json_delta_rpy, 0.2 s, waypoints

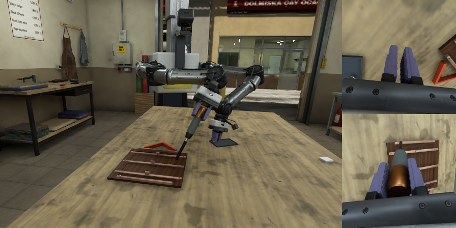R 724 -119 1043, 28 -52 -81, -31 -84 44, 30. L 506 87 840, 12 -24 -96, 14 -96 26, 10. Base. Camera 1398 -429 1235, -93 27 -25, 27 96 2

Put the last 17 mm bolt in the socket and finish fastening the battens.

{"right": {"position": {"x": 0.5, "y": 0.0, "z": 1.4}, "rotation": {"roll": -0.2, "pitch": -0.1, "yaw": 0.0}, "grip": 0.00}, "left": {"position": {"x": -45.4, "y": 19.3, "z": -8.1}, "rotation": {"roll": 2.3, "pitch": 7.9, "yaw": 5.2}, "grip": 0.11}, "base": {"forward": -0.1, "left": -0.1, "turn_left": 0.0}}
